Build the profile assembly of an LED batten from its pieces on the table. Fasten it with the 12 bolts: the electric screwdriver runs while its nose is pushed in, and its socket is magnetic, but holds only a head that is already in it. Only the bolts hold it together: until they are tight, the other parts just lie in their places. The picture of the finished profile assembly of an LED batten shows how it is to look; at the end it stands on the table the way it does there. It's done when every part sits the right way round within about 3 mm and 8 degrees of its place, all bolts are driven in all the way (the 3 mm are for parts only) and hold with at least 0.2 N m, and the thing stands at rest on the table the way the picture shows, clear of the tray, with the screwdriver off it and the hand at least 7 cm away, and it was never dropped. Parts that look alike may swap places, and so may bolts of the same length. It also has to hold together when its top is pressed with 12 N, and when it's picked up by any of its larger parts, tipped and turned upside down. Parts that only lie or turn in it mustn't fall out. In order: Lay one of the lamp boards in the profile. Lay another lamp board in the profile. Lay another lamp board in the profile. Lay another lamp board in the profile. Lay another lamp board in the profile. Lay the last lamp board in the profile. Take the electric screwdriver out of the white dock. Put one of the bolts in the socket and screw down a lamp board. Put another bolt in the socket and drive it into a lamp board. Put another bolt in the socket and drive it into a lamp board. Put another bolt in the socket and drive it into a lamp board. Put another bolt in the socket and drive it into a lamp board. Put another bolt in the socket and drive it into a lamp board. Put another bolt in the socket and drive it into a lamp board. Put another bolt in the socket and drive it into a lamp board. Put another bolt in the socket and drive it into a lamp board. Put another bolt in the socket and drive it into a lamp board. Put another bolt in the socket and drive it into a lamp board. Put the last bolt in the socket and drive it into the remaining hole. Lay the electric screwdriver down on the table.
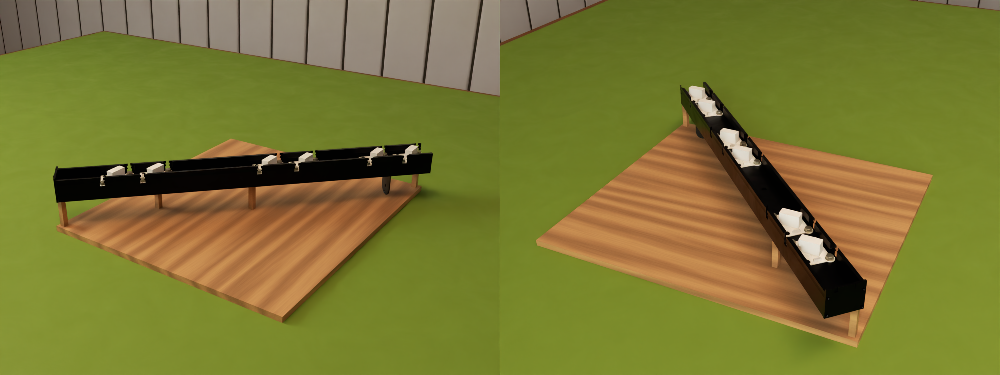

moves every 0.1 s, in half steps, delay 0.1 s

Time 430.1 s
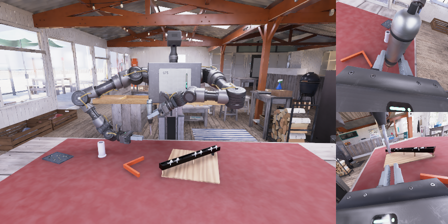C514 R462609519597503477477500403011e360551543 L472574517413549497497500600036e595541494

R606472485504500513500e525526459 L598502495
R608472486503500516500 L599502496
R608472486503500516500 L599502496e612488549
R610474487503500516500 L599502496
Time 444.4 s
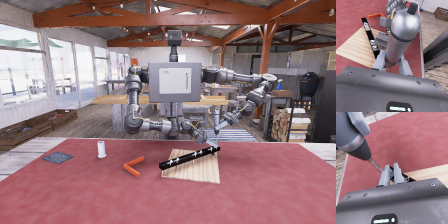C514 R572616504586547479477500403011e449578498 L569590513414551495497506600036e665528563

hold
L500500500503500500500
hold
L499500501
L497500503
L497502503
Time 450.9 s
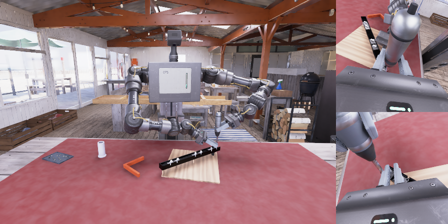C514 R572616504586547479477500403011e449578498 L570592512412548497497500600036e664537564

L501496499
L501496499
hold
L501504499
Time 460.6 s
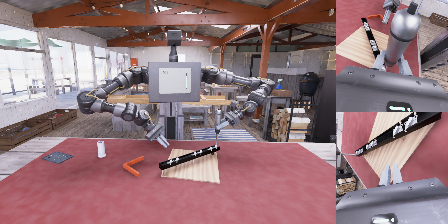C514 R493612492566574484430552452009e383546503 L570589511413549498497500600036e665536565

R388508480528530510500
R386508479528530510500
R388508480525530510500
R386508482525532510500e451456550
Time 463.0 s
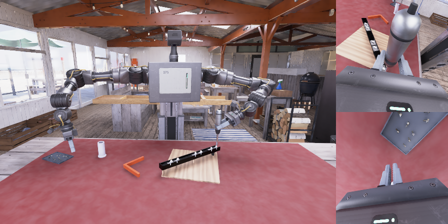C514 R357619495513599497461508592007e352519550 L570589511413549498497500600036e665536565

R389506512506538516500
R392508512505538514500
R402510511504534513500
R422516509504528510500
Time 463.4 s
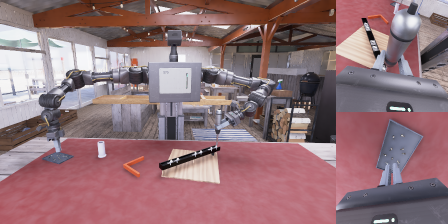C514 R335621498504600499486501599007e352521547 L570589511413549498497500600036e665536565

R453526505502516509500
R482532501
R494522500
hold
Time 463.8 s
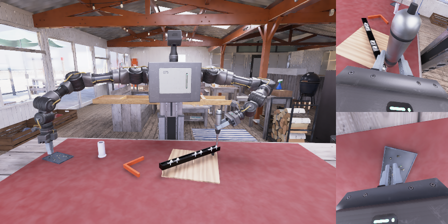C514 R326626499500600501496499600007e353524544 L570589511413549498497500600036e664536565

hold
hold
hold
hold
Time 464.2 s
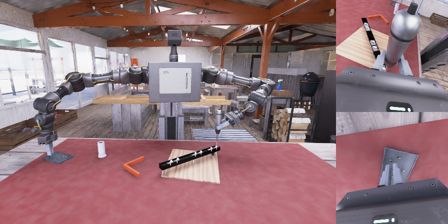C514 R326626499499600500496500600007e353524544 L570589511413549498497500600036e664536565

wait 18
R501502501
R500504500500498500500
R500508500500496500500
R500510500499494499500
R499510501
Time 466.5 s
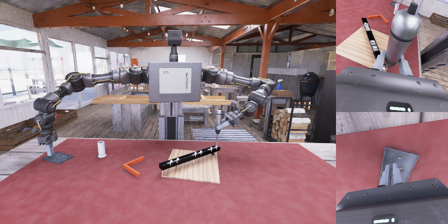C514 R326627499499600500494500600007e354525543 L570589511413549498497500600036e664536565

R499508501500496500500
R500508500500496500500
R500510500
R500510500
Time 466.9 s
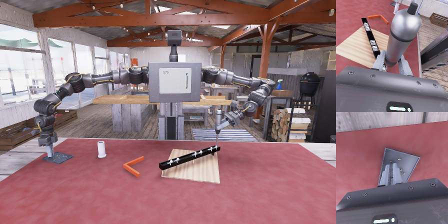C514 R326629499500600500491500600007e354526543 L570589511413549498497500600036e664536565

R500510500
R500508500
R500506500
R500504500
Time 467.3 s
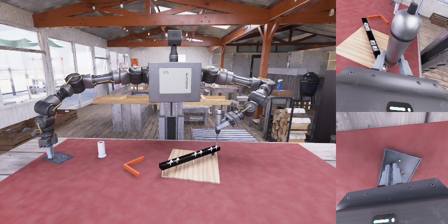C514 R326631499500600500491500600007e354527542 L570589511413549498497500600036e664536565

hold
R500504503
hold
R499504501
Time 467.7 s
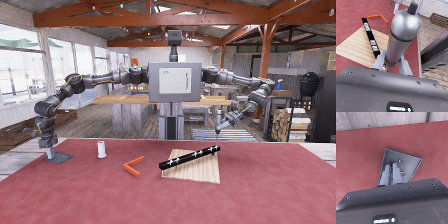C514 R326632499500600500491500600007e354527542 L570589511413549498497500600036e664536565

R500504500
R500504500
R500500500
hold
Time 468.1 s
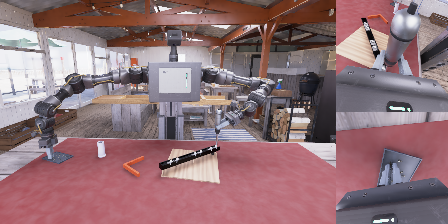C514 R326632499500600500491500600007e354527542 L570589511413549498497500600036e664536565

hold
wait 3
R500500500500500500493
hold
hold
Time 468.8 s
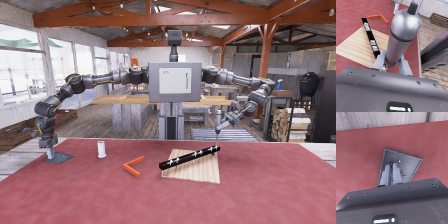C514 R326632499500600500491500600006e354527542 L570589511413549498497500600036e664536565

hold
hold
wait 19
R507498502499496499500 L500494500
R517492504499490496500 L500484500
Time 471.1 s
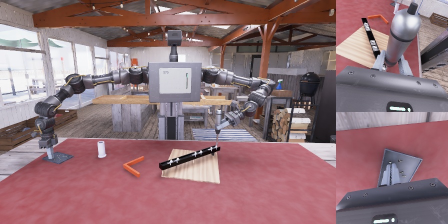C514 R326632499500600500490500600002e354527542 L570589511413549498497500600036e665536565

R534486507498480491500 L499474501
R552478507496470487500 L496466501
R572470511492460483500 L481464503
R590462513488450475500 L460466501
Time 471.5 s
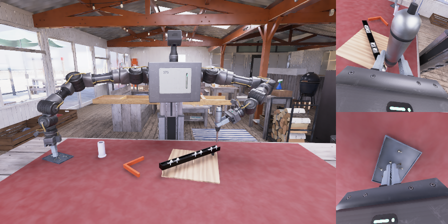C514 R336628500508600498471504596002e352522548 L569583511413549498497500600036e665534565

R600458518484442474500 L438474503
R607458517481438474500 L423482505
R608458518479440473500 L416488506
R611456518476440473500 L415490504
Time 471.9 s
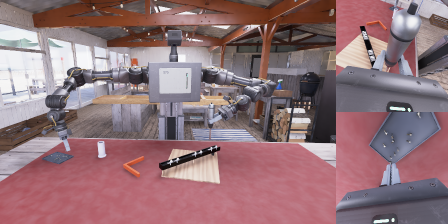C514 R356620503526596493438522575002e350516557 L554579512413549498497500600036e662539556

R608454518473442473500 L416492503
R608454515472442475500 L415492504
R610452514467444476500e498484537 L413492506e455534427
R608454515463446477500 L415492504
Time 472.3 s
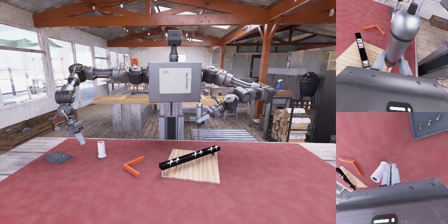C514 R378611506545589489420545540002e350511565 L537578513413549498497500600036e654546543

R607454517460448477500 L416492506
R608454518460448477500 L416492506
R608454518456450478500 L415494504
R607454519454452479500 L415494504
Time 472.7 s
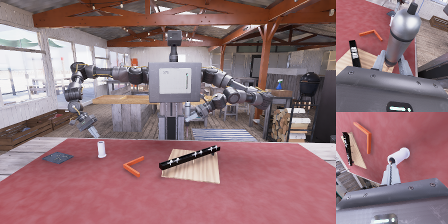C514 R399602509562577485422562496002e350508571 L520577514413549498497500600036e641553528

R605456521451454479500e501500518 L415492504
R604464519450458481500 L416490506
R601478516447460480500 L415492504
R598496516446462482500 L415492504e412508442
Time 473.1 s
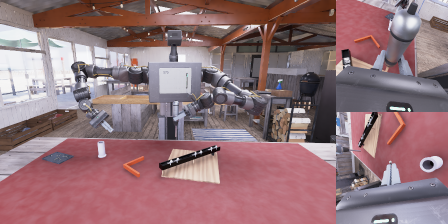C514 R420595513576563481437562453002e350508572 L503576515413549498497500600036e624557515

R597514515443464482500 L415492504
R591530514443468482500 L416492506
R587544516441470483500 L416492506
R586556517437472484500 L416492506
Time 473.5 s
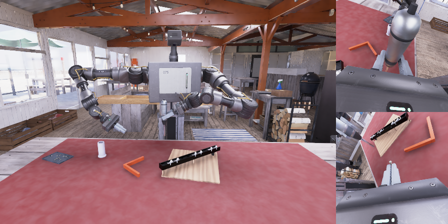C514 R441601516588543479462538416002e350517560 L483575516413549498497500600036e605559505

R584562515437476484500 L418492504
R586564514437480484500 L422492503
R586556511447486489500 L432498502
R583540503464492493500 L447508504
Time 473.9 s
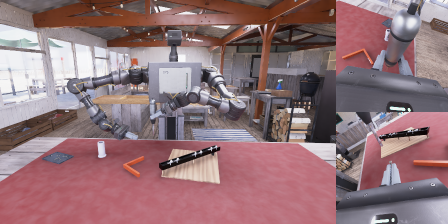C514 R457612518594525477475505403002e356538542 L468575516413549498497500600036e588559501

R571520498482496498500e536562454 L469518504
R557508494 L486524502
R538502495 L499520501
R519500497500500500500 L503510500
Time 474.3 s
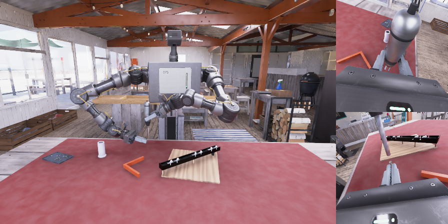C514 R467614517595523477477500403002e362547535 L465579517413549498497500600036e584564503

hold
R499498501
hold
hold
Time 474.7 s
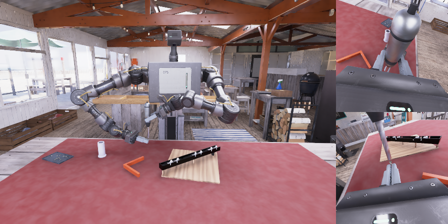C514 R468614517595523477476500403002e362547535 L465579517413549498497500600036e584564503

hold
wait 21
R500498500500500500509
R503496500
R503494500
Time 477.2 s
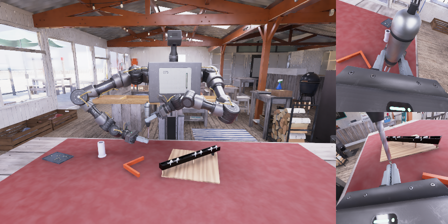C514 R468614517595523477477500403002e362547535 L465579517413549498497500600036e584564503

R503494500500500500509
R501494499
R503494500
R501494501500500500509
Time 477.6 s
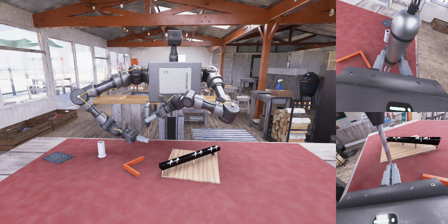C514 R468613517595523477476500403002e362547535 L465579517413549498497500600036e584564503

R501494501
R500494500
R500498500
hold
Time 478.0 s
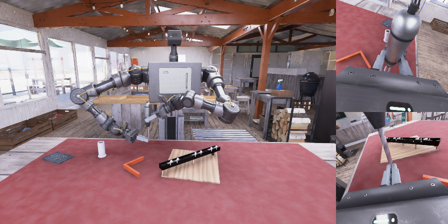C514 R468612517595523477476500403003e361546535 L465579517413548498497500600036e584564503

hold
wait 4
R500498500499500496500
R503496500497500484500
R503492500494500473500
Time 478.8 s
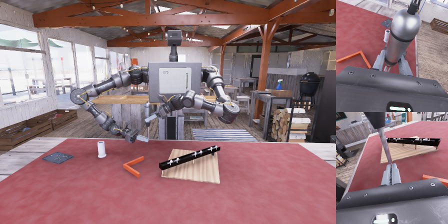C514 R468612517595519477477500403003e362548535 L465579517413548498497500600036e584564503

R504488499492500467509
R503488500492500470500
R501490501495500483500
R500492500
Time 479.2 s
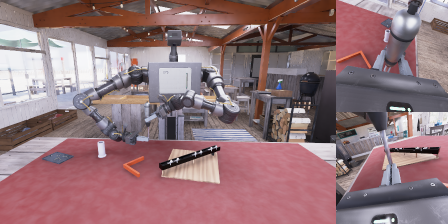C514 R469610517597500477477500403003e365555535 L465579517413549498497499600036e584564503

hold
R501496501499500499500
R501502501
R501506501
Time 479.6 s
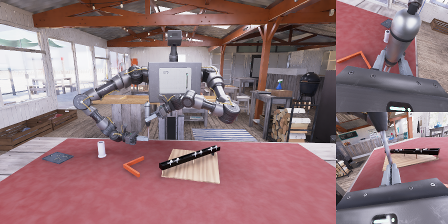C514 R469610517597500477477500403003e365555535 L465578517412548498497500600036e584564503

R500506500
hold
hold
hold
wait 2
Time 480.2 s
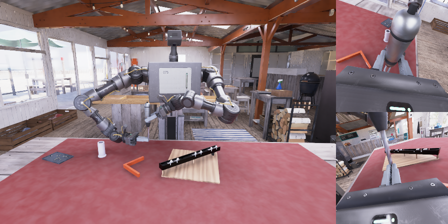C514 R469611517597499477477500403003e366556535 L465579517413549498497500600036e584564503

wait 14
R501502501500500500514
R501502501500500500508
hold
R500498500500500500497
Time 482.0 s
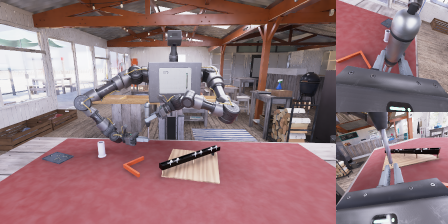C514 R469611517597499477477500403013e366556535 L465579517413549498497500600036e584564503

hold
hold
R496500501500500500497 L501494501
R487500504 L501486501
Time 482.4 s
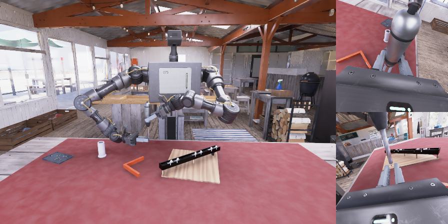C514 R469611517597499477477500403014e365556535 L465579517413549498497500600036e584564503

R474500507 L500478500
R463500509 L500476500
R463500509 L500480500
R478500506
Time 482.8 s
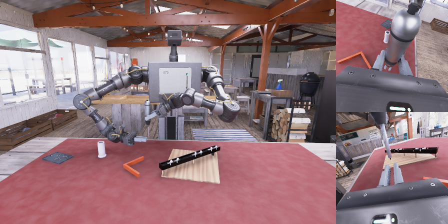C514 R463611518597499477477500403011e363553538 L465575517413549498497500600036e583560501

hold
hold
hold
hold
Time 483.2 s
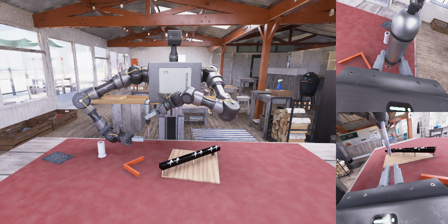C514 R461611519597499477477500403011e363553538 L465575517413549498497500600036e583560501

hold
hold
hold
hold
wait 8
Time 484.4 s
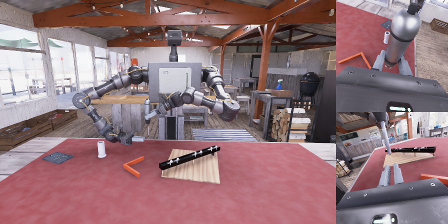C514 R461611519597499477477500403011e363553538 L465575517413549498497500600036e583560501

hold
hold
hold
hold
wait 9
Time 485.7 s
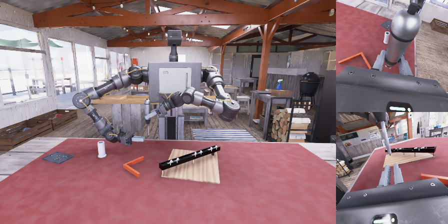C514 R461611519597499477477500403011e363553538 L465575517413549498497500600036e583560501

hold
hold
hold
hold
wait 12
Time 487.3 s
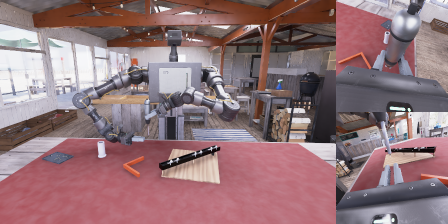C514 R461611519597499477477500403011e363553538 L465575517413549498497500600036e583560501

hold
hold
hold
hold
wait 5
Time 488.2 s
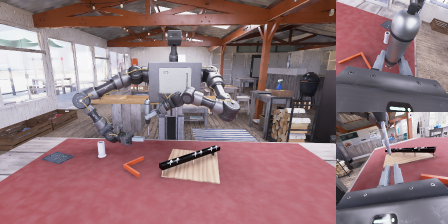C514 R461611519597499477477500403011e363553538 L465575517413549498497500600036e583560501

hold
hold
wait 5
R496498501 L507498499
R483500505 L526498498
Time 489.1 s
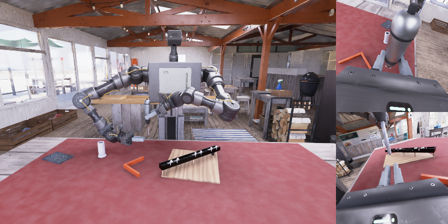C514 R461611519597499477477500403011e363552538 L465575517413549498497500600036e583560501

R481502506500500503500 L550500495
R514506501502498511500 L575500494
R554508494503498519500 L592502492
R578508488503496521500e520508460 L604504490
